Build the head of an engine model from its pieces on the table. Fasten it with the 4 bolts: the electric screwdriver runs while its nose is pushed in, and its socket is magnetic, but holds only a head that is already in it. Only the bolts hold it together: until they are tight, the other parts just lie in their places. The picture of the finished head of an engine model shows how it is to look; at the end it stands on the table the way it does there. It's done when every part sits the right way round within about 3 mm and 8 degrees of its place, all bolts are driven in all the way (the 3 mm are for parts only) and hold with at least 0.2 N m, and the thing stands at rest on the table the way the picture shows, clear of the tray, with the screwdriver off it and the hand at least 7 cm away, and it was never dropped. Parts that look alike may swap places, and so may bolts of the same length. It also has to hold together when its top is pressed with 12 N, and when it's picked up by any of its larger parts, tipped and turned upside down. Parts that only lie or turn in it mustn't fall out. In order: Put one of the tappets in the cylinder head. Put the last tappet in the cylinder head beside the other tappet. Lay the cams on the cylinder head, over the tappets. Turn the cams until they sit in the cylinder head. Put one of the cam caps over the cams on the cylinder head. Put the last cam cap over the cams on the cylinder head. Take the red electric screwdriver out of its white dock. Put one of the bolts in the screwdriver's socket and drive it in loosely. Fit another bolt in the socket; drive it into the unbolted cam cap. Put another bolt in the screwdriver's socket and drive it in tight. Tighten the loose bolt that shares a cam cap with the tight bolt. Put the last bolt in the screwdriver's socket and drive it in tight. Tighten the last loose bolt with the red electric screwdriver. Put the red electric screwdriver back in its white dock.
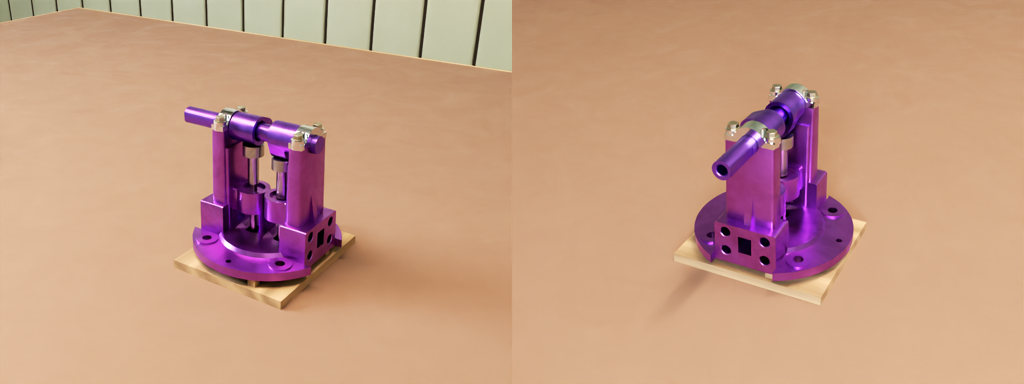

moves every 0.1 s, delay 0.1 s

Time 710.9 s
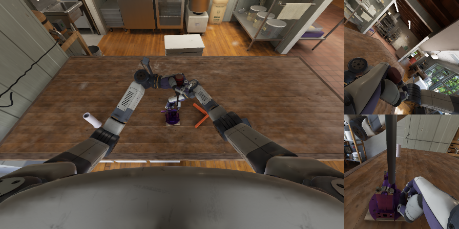C558 R504657351478584450403486518000t517541606i519550607m507545563r490543556l478542551e563604299 L524586334566502425425502434000t516476623i520468617m507458577r490461576l478464573e434614288 E500558

R500499499
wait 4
R500500500
hold
hold
hold
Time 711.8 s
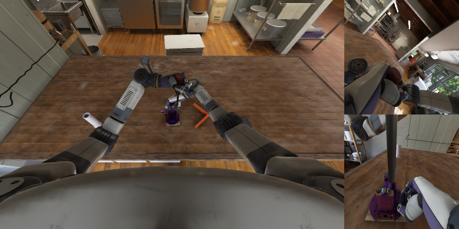C558 R504657351478584450403486518000t517541606i519550607m507545563r490543556l478542551e563604299 L524586334566502425425502434000t516477623i520469617m507458577r490461576l478464573e434613288 E500558

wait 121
L500498500
L500495500
L500491499
L500485496500500501500
L501482494
L502491491
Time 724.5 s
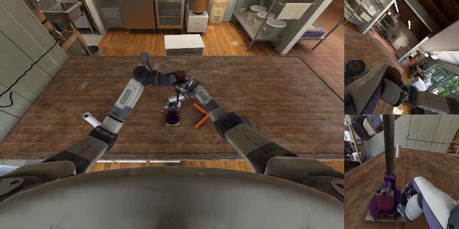C558 R504657351478584450403486518000t517541606i519550607m507545563r490543556l478542551e563604299 L524581333566502425425502434000t516477623i520469617m507458577r490461576l478464573e433613289 E500558

L502504489499500500500
L501517490e495507489
L500524493
L499520497
L500513498
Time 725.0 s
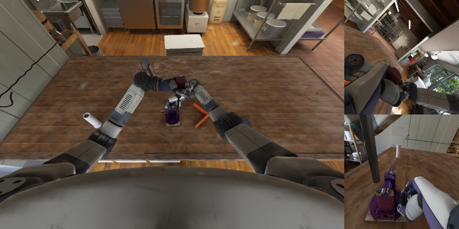C558 R504657351478584450403486518000t517541606i519550607m507545563r490543556l478542551e563604299 L525587329566500425425501434000t516477623i520469617m507458577r490461576l478464573e432615285 E500558

hold
hold
L500499500
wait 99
L500500500
L499502500
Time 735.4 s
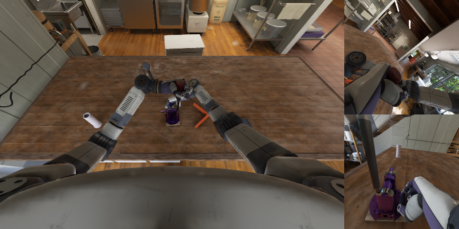C558 R504657351478584450403486518000t517541606i519550607m507545563r490543556l478542551e563604299 L525589328566500425425501434000t516477623i520469617m507458577r490461576l478464573e432616283 E500558

L499504500
L499503500
hold
L500500500
L500501500
hold
